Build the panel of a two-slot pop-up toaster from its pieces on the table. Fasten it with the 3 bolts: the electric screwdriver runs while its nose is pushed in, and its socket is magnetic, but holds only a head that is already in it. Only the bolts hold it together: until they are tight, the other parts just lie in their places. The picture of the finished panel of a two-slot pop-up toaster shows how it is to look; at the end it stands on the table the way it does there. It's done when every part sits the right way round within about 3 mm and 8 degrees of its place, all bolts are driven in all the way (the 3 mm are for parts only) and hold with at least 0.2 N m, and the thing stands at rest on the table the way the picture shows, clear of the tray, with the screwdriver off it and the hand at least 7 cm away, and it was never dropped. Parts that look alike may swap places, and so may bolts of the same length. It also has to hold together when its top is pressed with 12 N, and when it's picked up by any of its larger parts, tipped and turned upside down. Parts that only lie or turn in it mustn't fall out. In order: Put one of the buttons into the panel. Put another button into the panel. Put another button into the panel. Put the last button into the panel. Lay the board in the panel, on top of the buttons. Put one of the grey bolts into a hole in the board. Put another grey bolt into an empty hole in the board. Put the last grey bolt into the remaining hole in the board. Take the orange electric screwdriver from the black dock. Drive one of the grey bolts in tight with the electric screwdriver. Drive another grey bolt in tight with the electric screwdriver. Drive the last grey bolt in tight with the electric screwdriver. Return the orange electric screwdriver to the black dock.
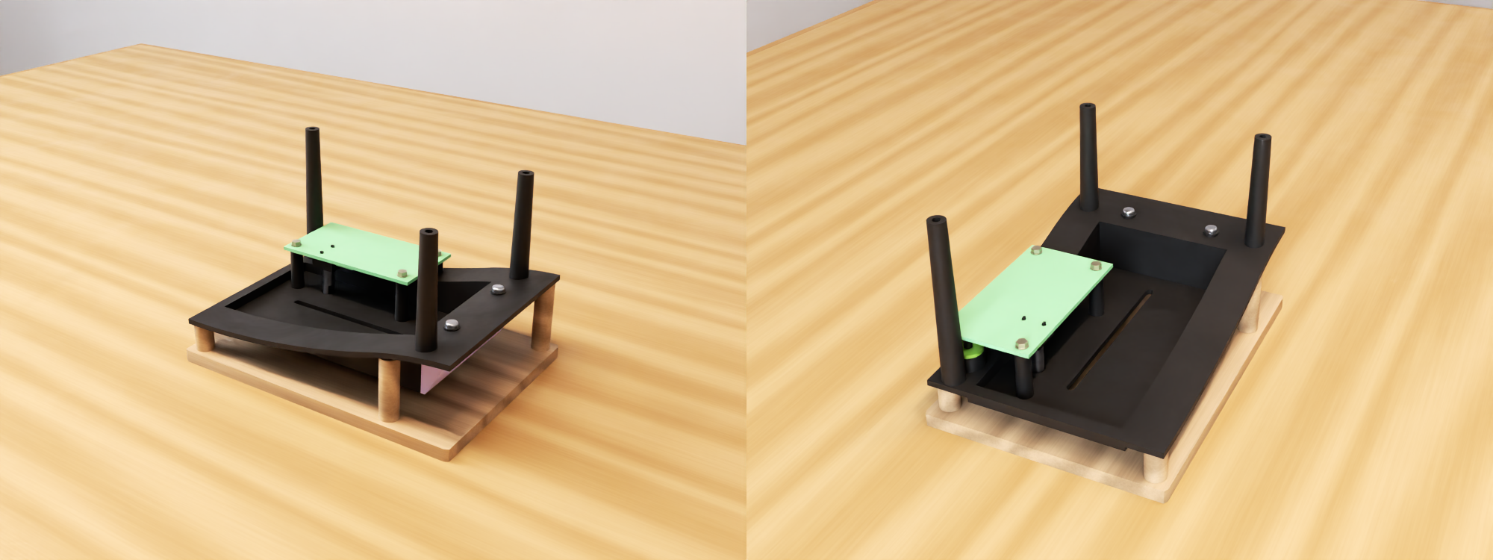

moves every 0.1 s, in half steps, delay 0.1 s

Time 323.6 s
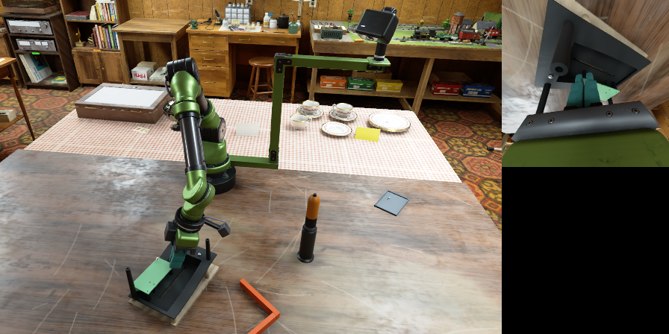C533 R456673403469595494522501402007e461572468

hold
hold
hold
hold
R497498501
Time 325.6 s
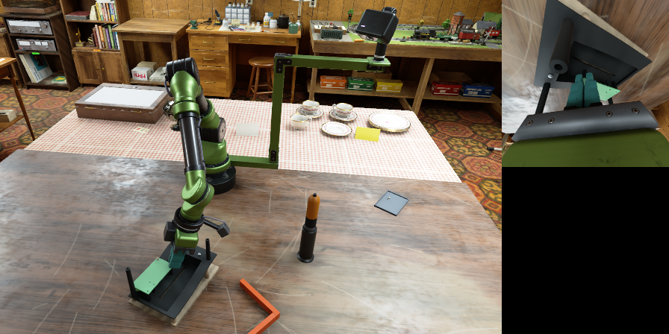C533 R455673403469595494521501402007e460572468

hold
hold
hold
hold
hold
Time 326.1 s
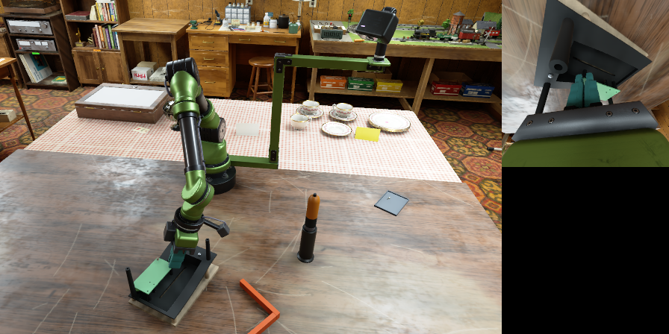C533 R455673403469595494522501402007e460572468

hold
hold
hold
hold
hold
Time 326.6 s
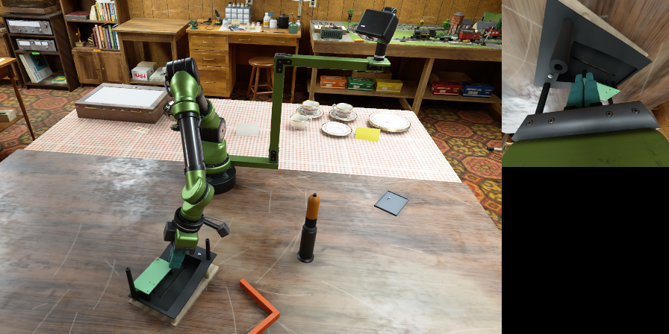C533 R455673403469595494522501402007e460572468

hold
hold
hold
R500498500
hold
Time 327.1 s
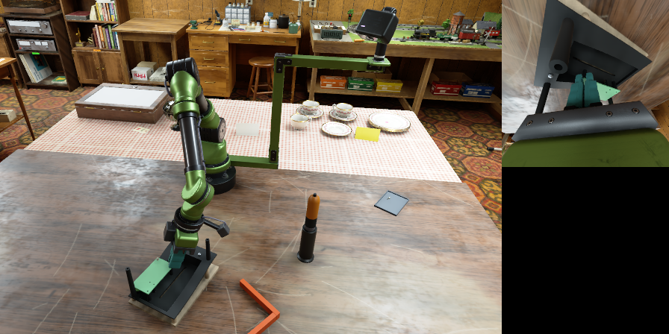C533 R455673403469595494522501402007e460572468

R501500498
hold
R500502500
R499502502
R499504502
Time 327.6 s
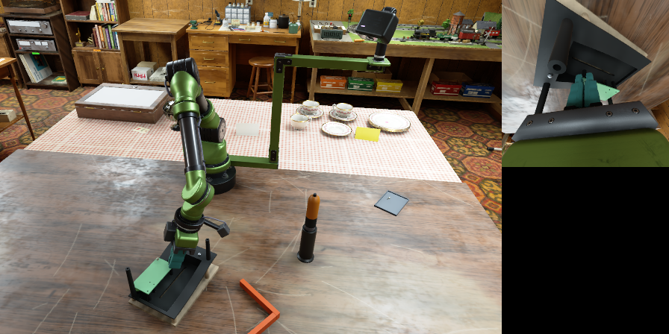C533 R455673403469595494522501402007e460572468

R500500500
hold
hold
hold
hold
hold
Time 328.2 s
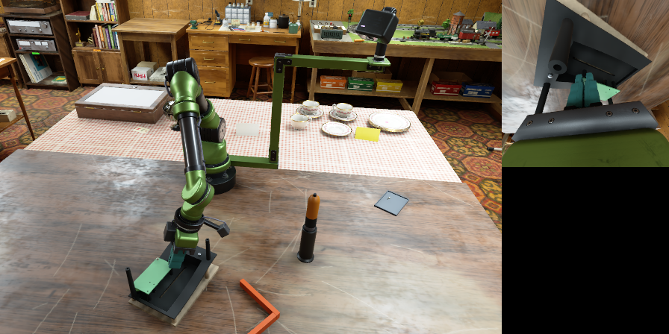C533 R455673403469595494521501402007e460572468

hold
hold
hold
hold
hold
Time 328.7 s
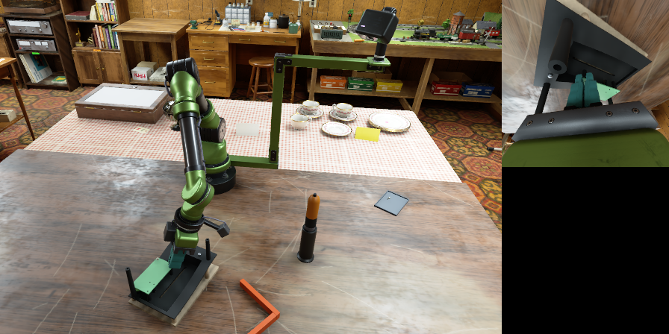C533 R455673403469595494522501402007e460572468

hold
hold
hold
hold
hold
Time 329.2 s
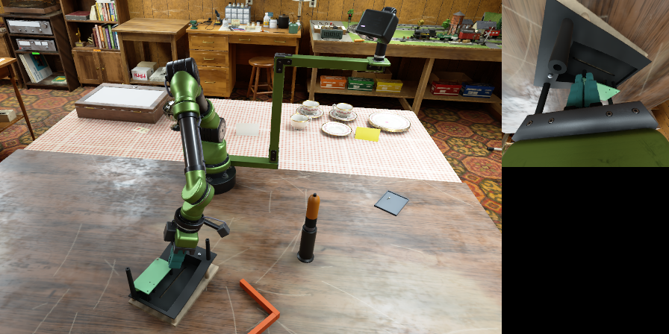C533 R455673403469595494522501402007e460572468

hold
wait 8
R501500503
R501502503
hold
R500502500
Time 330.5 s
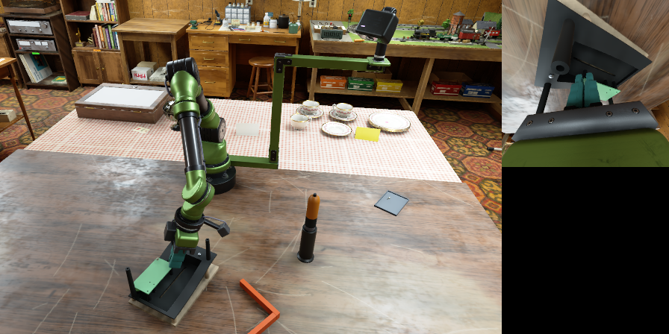C533 R455673404469595494522501402007e461572468

R500502500
R502502501
R502502501
R500504500
hold
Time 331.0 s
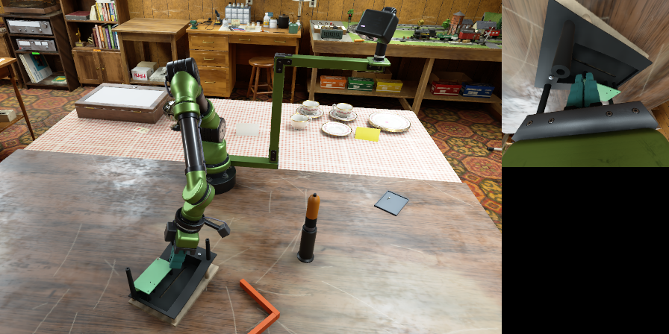C533 R456674404469595494522501402007e461572468

R500504500
R500504500
R500500500
hold
hold
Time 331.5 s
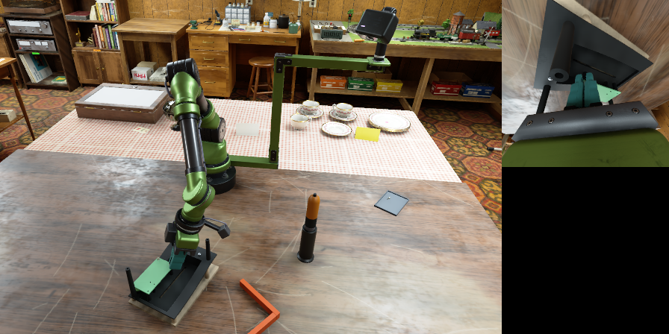C533 R456674404469595494522501402007e461573468

hold
hold
hold
hold
hold
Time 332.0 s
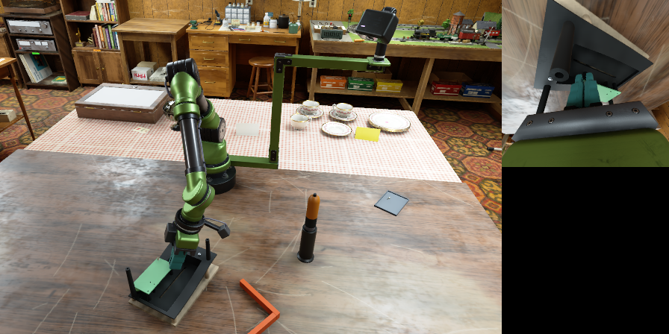C533 R456674404469595494522501402007e461573468

hold
hold
hold
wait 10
R500500500500500500505
hold
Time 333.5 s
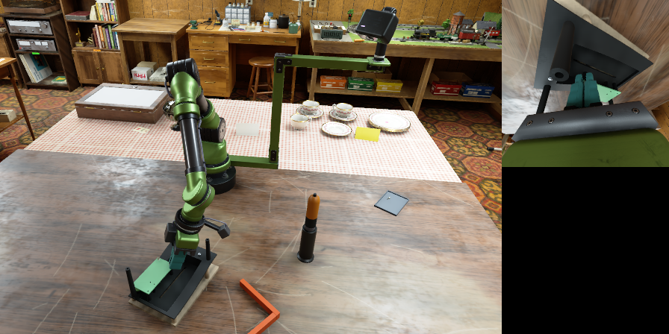C533 R456674404469595494522501402007e461573468

hold
hold
hold
hold
hold
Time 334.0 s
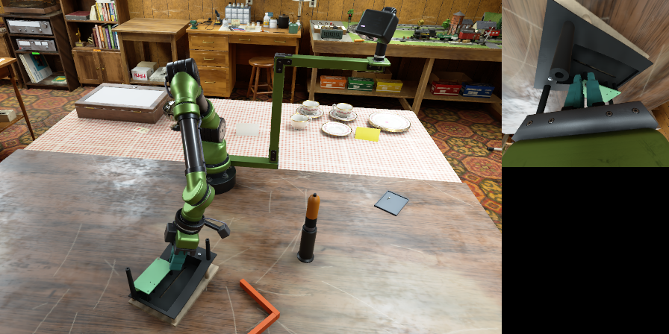C533 R456674404469595494522501402012e461573468

hold
hold
hold
hold
hold
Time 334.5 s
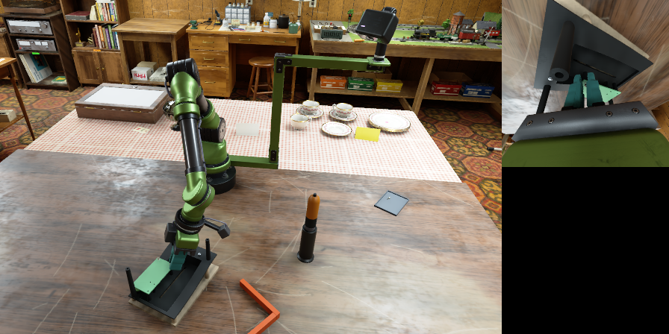C533 R456674404469595494522501402012e461573468

hold
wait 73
R500496500
R498488499
R501468498500500500516
R508440502
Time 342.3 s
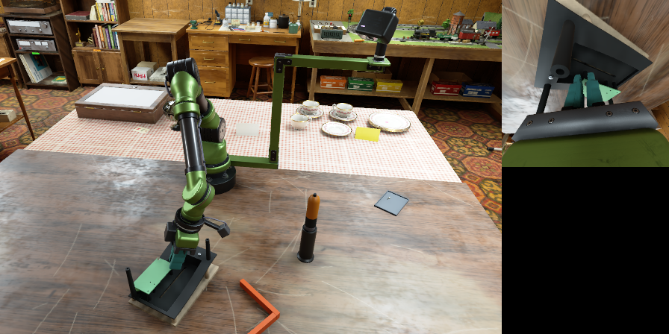C533 R455673404469595494521501402012e461572468

R521420508501500498500
R534414517500498496500
R552420526501498494500
R569434533504498493500
R578450537505498491500
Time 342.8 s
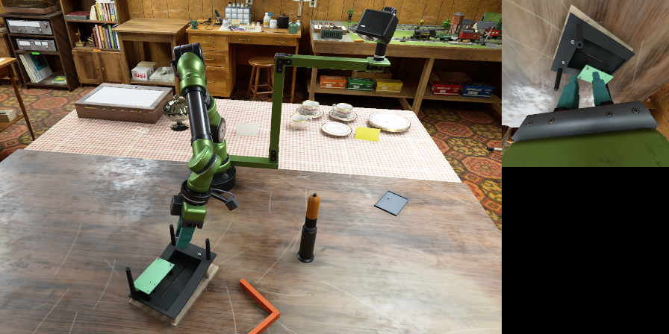C533 R463654407472596493523500403028e464565479

R580462541503498490500
R586474543503498490500
R592482544503498490500
R594486545503498490500
R592492544503498490500
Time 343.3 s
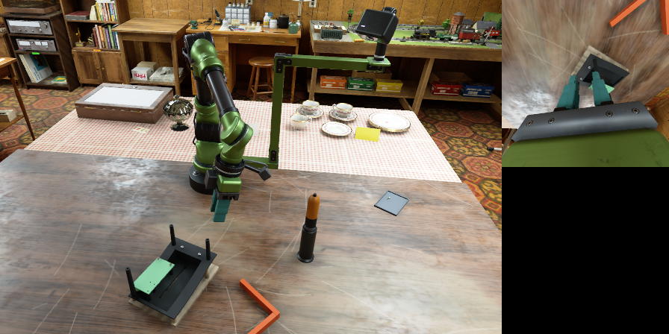C533 R485644418480598495525500403028e470560489

R590496543503498490500
R592500544503496490500
R593502547503496490500
R592502549504498488500
R593506547504498488500e509502491
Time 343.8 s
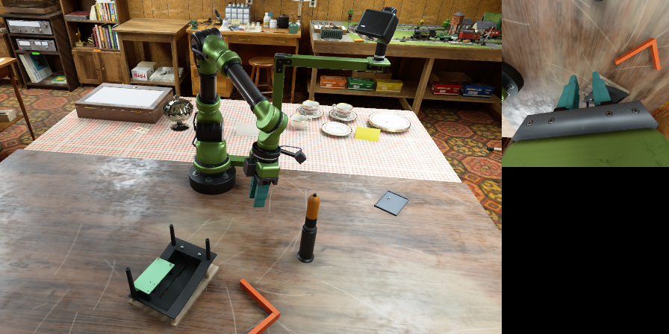C533 R507643430487599497527500404028e474559492

R592512544503498490500
R591516542503498490500
R591516542504496488500
R588516543504496488500
R588516543503498490500
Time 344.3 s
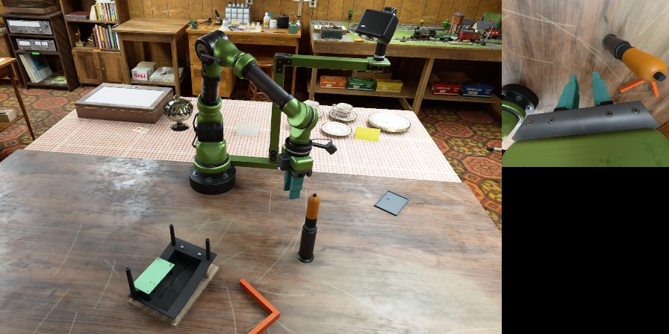C533 R534646443497600500530501405028e478561488

R589516545503498490500
R587516549503496490500
R588518547504496488500
R592520544504498488500
R591522542503498490500e545528469
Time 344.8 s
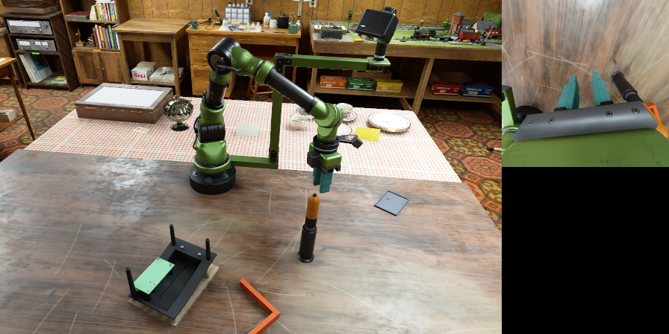C533 R558651456506600503533501405028e487565482

R587524540503498490500
R587526542504498488500
R587528544504498488500
R588528543503496490500
R589530541503496490500
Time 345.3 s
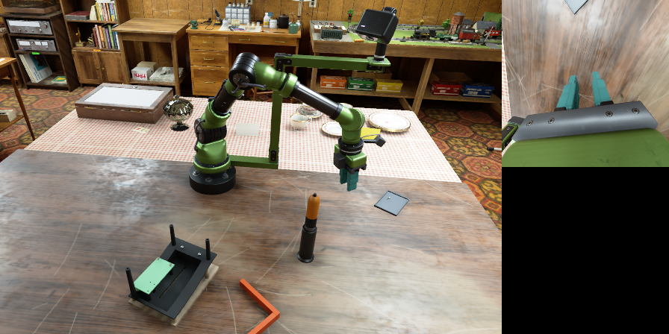C533 R581658468515599507534501406028e501573476

R592532540503498490500
R590534539503498490500
R589534541504498488500e560552501
R585538541504498488500
R580540541503498490500e555566499
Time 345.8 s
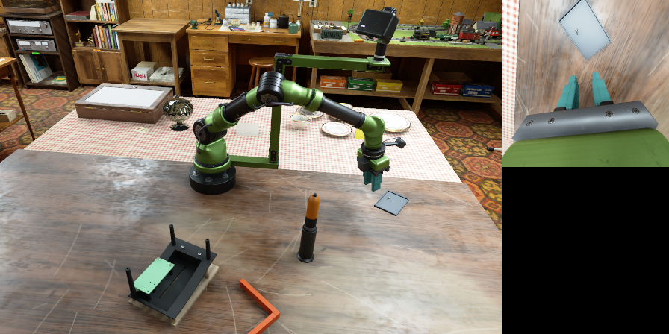C533 R605666480523597510537501407028e519586476

R579542543503496490500e553576493
R575544538503498490500e549582496
R566548529502498492500e546580503
R546544516
R520530505500500496500e513538497
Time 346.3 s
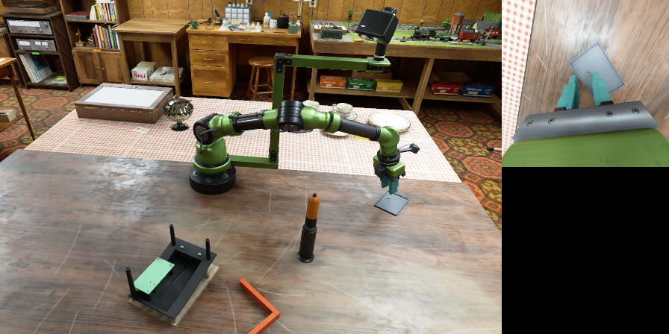C533 R625678490529595514539501408028e533606477

R505514498
R500506496
R499502497500500500500
hold
hold
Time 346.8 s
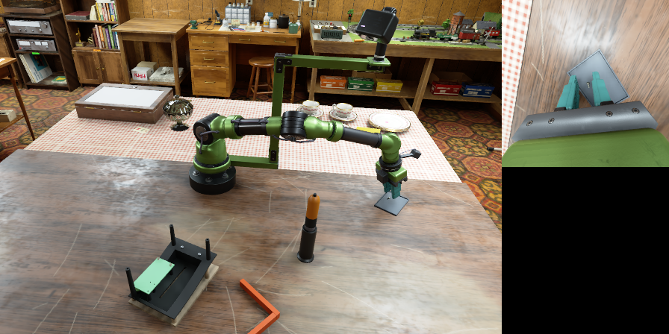C533 R628683491531594514539501408028e535611477

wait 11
R500500500500500500497
R503502499500498500508
R503504499
R503508499501498498500
R502508496501498498497
R502510496
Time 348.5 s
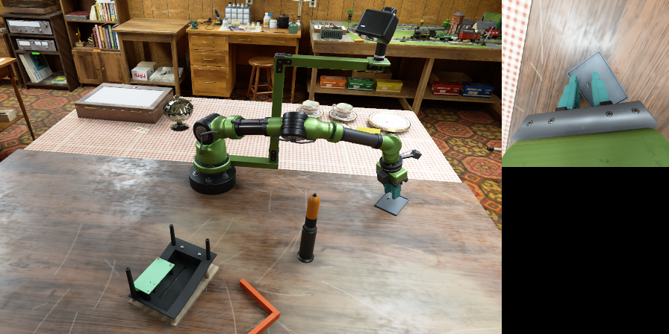C533 R628683491531594514540501409026e535612477

R501510498
R498510499500500500497
R498506499
R500504500500500500497
hold
